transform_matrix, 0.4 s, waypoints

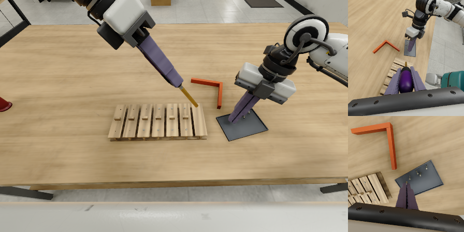R 406 -197 36, -11 23 -97, -41 -89 -17, 2. L 405 4 205, 0 -55 -83, -85 -44 29, 31. Base. Camera 142 0 421, 58 0 -82, 0 -100 0
right matrix: 0.903 -0.415 -0.108 0.406 -0.383 -0.895 0.229 -0.197 -0.192 -0.165 -0.967 0.036; gripper: 0.002
left matrix: 0.526 -0.850 0.000 0.405 -0.708 -0.438 -0.554 0.004 0.471 0.292 -0.832 0.205; gripper: 0.031
base: 0.000 0.000 0.000

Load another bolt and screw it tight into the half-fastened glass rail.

right matrix: 0.990 0.142 -0.023 0.406 0.143 -0.950 0.277 -0.217 0.017 -0.277 -0.961 0.037; gripper: 0.000
left matrix: 0.526 -0.850 0.000 0.405 -0.708 -0.438 -0.554 0.003 0.471 0.292 -0.832 0.205; gripper: 0.000
